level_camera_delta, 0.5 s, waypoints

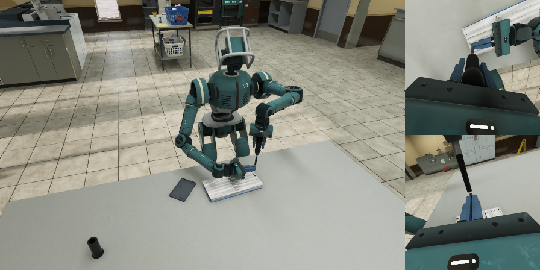R 280 902 983, 95 15 27, 28 0 -96, 2. L 289 752 987, 0 100 0, -97 0 24, 35. Base. Camera 999, 0 57 82, 100 0 0

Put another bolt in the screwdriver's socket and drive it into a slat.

R500499500500500500498 L499515500500500500465 B500500500
